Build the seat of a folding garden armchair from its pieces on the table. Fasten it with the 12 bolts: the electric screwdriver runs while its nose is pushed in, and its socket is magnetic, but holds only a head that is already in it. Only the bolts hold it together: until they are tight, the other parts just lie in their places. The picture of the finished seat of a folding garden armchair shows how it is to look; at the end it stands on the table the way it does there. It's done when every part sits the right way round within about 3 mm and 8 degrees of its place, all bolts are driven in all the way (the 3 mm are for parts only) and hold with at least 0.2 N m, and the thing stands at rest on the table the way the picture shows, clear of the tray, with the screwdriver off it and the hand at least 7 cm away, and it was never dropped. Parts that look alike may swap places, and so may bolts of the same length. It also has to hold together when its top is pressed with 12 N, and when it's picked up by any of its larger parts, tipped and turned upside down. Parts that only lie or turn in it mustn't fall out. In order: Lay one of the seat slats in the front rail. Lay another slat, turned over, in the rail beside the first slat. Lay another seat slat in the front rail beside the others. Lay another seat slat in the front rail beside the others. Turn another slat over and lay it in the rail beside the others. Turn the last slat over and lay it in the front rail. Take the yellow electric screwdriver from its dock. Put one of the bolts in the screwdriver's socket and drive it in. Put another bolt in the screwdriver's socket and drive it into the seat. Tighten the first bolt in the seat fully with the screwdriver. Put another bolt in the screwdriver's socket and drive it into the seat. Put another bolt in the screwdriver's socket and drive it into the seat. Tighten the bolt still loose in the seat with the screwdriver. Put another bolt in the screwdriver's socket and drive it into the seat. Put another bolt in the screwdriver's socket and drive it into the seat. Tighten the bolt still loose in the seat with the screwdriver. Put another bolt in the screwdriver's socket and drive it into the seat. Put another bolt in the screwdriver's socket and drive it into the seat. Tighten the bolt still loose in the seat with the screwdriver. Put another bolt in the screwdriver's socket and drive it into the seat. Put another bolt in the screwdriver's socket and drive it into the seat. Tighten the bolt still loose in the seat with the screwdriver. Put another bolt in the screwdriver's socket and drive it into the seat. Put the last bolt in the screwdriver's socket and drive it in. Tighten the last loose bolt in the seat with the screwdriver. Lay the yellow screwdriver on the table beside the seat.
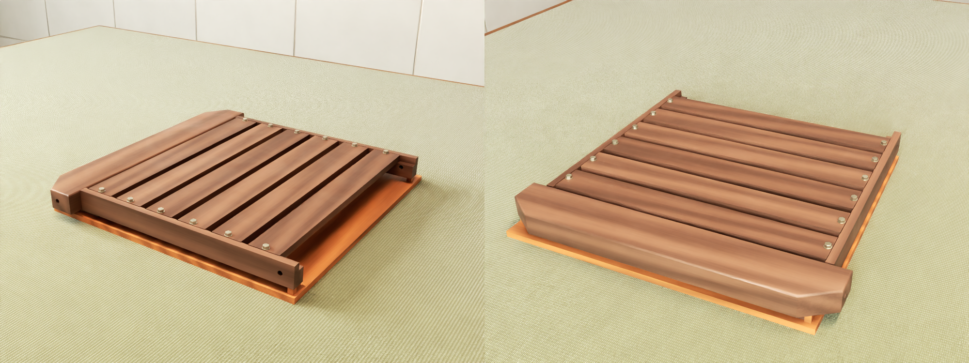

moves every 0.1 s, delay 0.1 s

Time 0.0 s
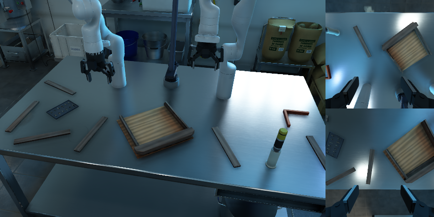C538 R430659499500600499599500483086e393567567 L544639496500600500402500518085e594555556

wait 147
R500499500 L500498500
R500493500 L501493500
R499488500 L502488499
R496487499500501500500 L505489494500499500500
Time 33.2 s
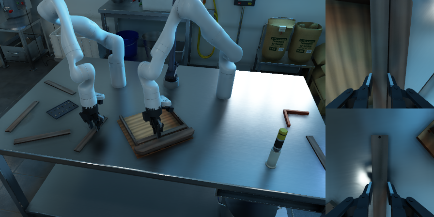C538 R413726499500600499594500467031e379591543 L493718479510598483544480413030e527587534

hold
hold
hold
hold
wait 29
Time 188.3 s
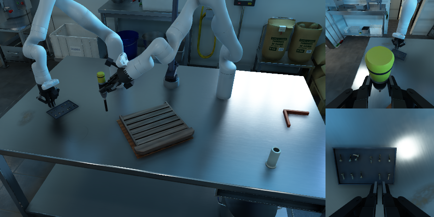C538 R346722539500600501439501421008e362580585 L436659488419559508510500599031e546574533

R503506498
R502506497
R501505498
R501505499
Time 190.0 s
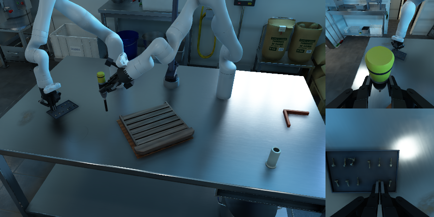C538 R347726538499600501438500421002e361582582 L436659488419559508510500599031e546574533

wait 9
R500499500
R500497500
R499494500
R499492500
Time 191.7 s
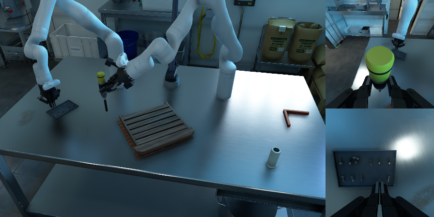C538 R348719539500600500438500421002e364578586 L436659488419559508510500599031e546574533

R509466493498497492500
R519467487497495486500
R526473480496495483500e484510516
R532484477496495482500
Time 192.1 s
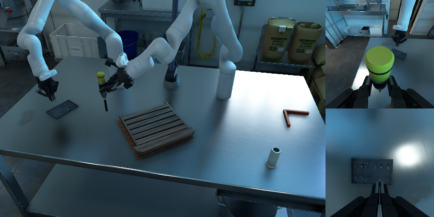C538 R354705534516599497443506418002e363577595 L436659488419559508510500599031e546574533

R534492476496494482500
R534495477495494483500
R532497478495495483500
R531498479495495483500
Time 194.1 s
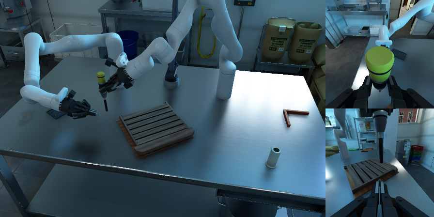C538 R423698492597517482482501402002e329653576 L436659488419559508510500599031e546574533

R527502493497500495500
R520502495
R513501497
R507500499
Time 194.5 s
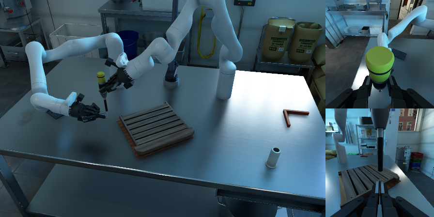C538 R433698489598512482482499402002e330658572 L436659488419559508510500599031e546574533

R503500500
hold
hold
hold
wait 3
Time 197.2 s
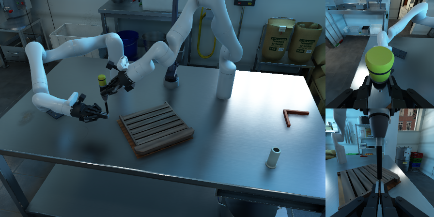C538 R433698489598512482482499402002e330658572 L436663489419559508510500599031e546575531

L501503500
hold
L499502501
L498502501
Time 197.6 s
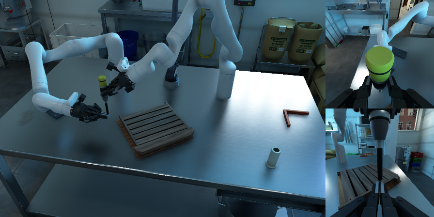C538 R433699489598512482482499402002e330658572 L436664488419558508510501600031e546575531

hold
L499502501
L499501500
hold
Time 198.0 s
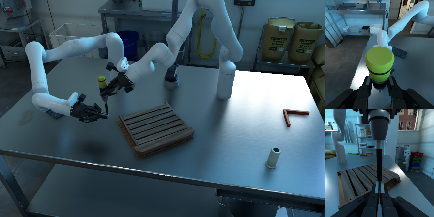C538 R433699489598513482482499402002e330658572 L436664489419559508510501600031e545575531

hold
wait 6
L500503500
L501506501
L501508501
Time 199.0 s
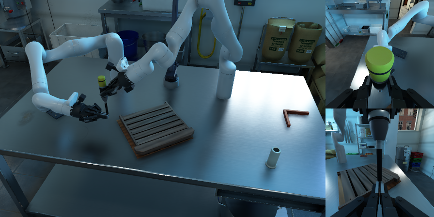C538 R433699489598513482482499402002e330658572 L436664489419559508510501599031e546575531

L501509501
L501509501
L500508500
R500497500
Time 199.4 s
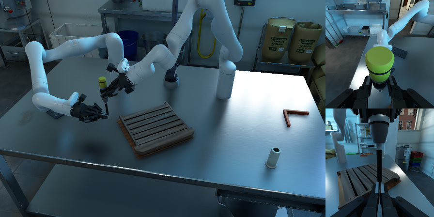C538 R433699489598513482482499402002e330658572 L436666489419558508510501600031e546575530

hold
L500504500
L500500500
L501500499
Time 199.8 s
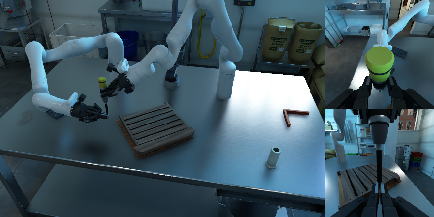C538 R433699489598513482482499402002e330658572 L436665489419558508510501600031e546575530

L501501499
L501502499
hold
hold
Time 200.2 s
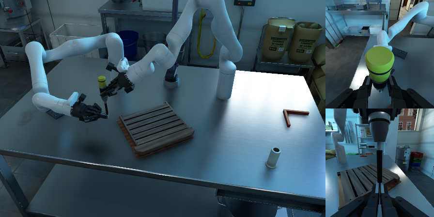C538 R433698489598512482482499402001e330658572 L436664489419558508510500599031e546575530

hold
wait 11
R500499500500500500514
R500499500500500500505
hold
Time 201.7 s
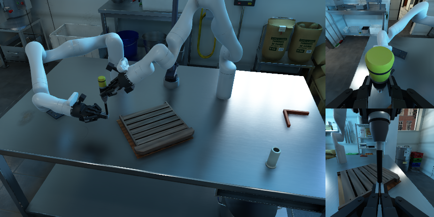C538 R433698489598513482482499402011e330658572 L436665489419558508510500599031e545575530

hold
hold
hold
hold
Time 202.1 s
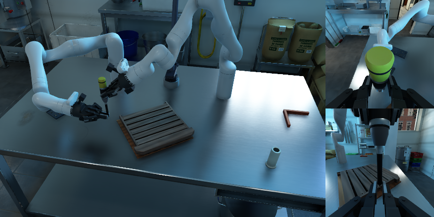C538 R433698489598512482482499402011e330658572 L436665489419559508510500599031e545575530

hold
L500498500
L500496500
L500494500
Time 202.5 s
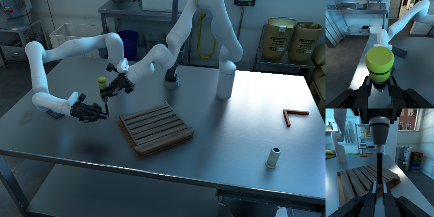C538 R433698489598512482482499402011e330658572 L436665489419559508510500599031e545575530

L500490499
R499500500 L500488499
R496499501 L500486499
R492498501 L501486500
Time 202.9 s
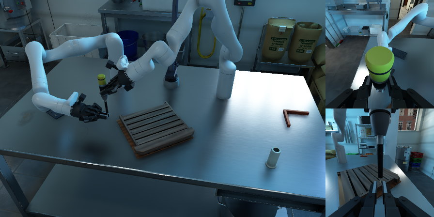C538 R433698489598512482482499402011e330658572 L436661488419559508510500599031e546574532

R488496502 L502484500
R484494504 L506485500
R476491506502500503500 L518489500
R469490510504501507500 L531496501
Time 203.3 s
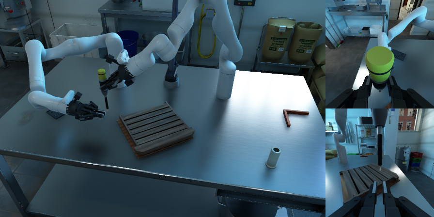C538 R426696491597514482482500402011e329654575 L439655489420559508510500599031e549571535

R464492517506501512500 L541501501
R463498524508501515503 L545505504500502500500
R465503526509501516503 L548509504
R469506526509502516503 L549509503
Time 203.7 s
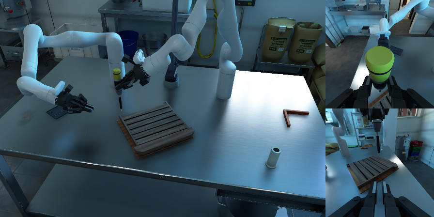C538 R410695500592535482479507403015e329634585 L458657489419559508511501599031e560566536

R473507527509502517494 L547510505501501500500
R473507527509502517500 L547510505
R473508526509502517500 L547510505501502500500
R473507525508503517500 L547510505e514496503
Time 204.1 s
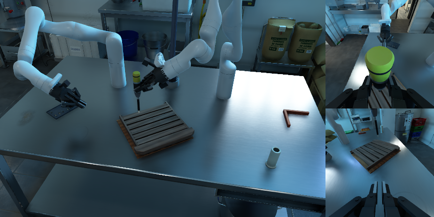C538 R398698511580558485473513405008e335614592 L478661492419558509512501599031e569563537

R475506526508503517500 L548511503
R475506527508504517500 L547511503500501499500
R476505526507504517500e524462512 L548511503
R476505526507504517500 L547510505500502500500
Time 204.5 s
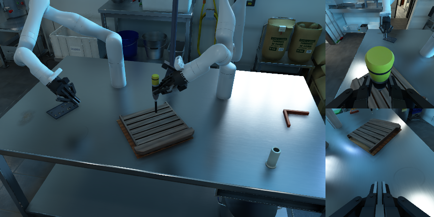C538 R388701522563577488464516408008e344597598 L498666493420559510513501599031e575561538

R476506525507505517500 L547510504
R476507526507505518500 L546512504
R475507527506505518500 L547514504501501499500
R474508527506505518500 L545518503
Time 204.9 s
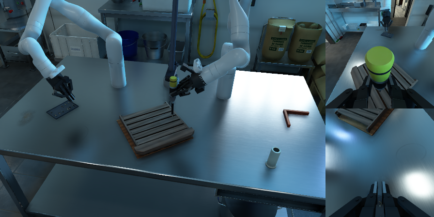C538 R377704533541591492453514413008e356582600 L517670495420559511514501599031e582562536

R472510528506505517500 L535521503501501500500
R472510529505505517500 L523523502
R471512530505506518500 L511522501
R472514529504506518500 L504519500
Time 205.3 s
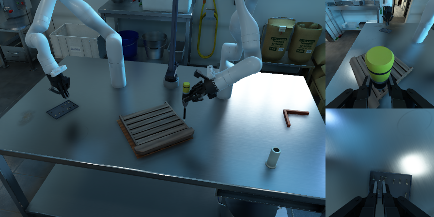C538 R365709545517599497443508418008e368573600 L528679496420558512515501599031e585565527

R476519523503505515500 L500513500
R482521516503503512500 L500507500
R492520507502502507500 L500502500
R498516502
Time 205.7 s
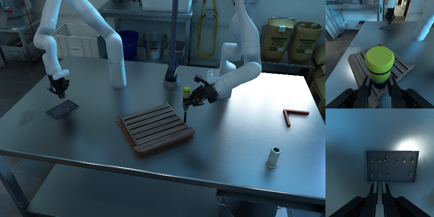C538 R357717552501600501438501421008e371571594 L528683496420559512515500599031e585567524

R500512500500500501500
R500507499
R500503500
hold
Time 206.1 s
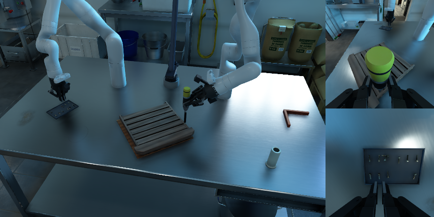C538 R357720553500600501438500421008e370573592 L528683496420559512515500599031e585567524

hold
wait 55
R500502499 L501501500
R500505499 L501502499
R501506499 L502503499
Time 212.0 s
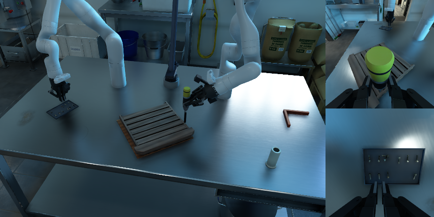C538 R357721552500600500438500421008e369573591 L528683496420559512515500599031e585568523

R502506500 L501503499
R502506500 L501503499
R502506501 L500504500
R501505500 L500503500
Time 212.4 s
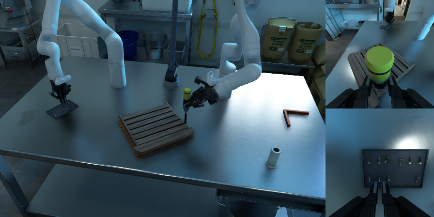C538 R358724552500600501438500421008e368574589 L529685495420559512515500599031e585568522

R500505500 L500502501
R500504499 L500501501
R500503500 L500501502
R501502500 L499502501
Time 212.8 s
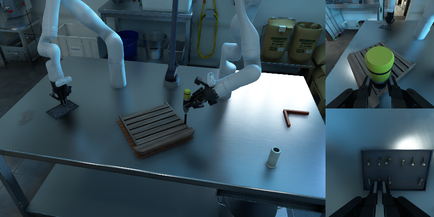C538 R358725552500600500438500421008e367575588 L529686496420558512515501599031e585569521

R501503500
L499502499
R500502501 L500502499
L501502500
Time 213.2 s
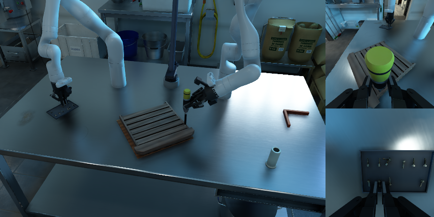C538 R358726552500600500438500421008e367575587 L529686496420559512515500599031e584569521

R500501501500500500495 L502502501
L501502502
L500503502
L499503501
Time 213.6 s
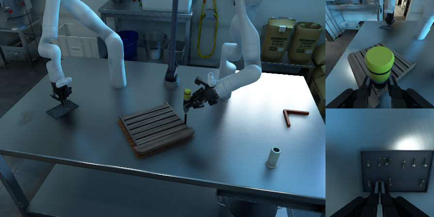C538 R358726552500600500438500421002e367575587 L529686496419558511515501599031e585569521

L498503500
L498503499
L499503499
L501503499
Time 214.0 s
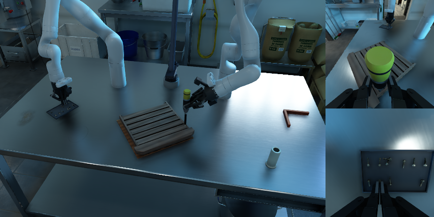C538 R358726552500600500438500421002e367575587 L528686496420559512515500599031e584569521

L503503500
hold
hold
hold
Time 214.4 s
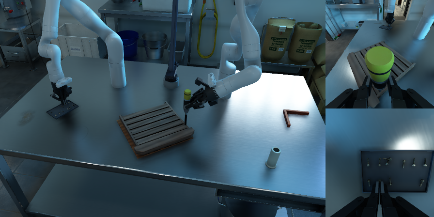C538 R358726552500600500438500421002e367575587 L529687496420558512515500599031e585570520

L500499500
hold
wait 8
R501500501
R501498501 L500500500
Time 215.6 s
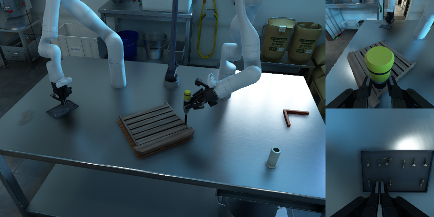C538 R358726552500600500438500421002e367575587 L529687496420559512515500599031e585570520

R500495501 L500501500
R499492501 L501502501
R498489501 L500502501
R498486500 L500501501
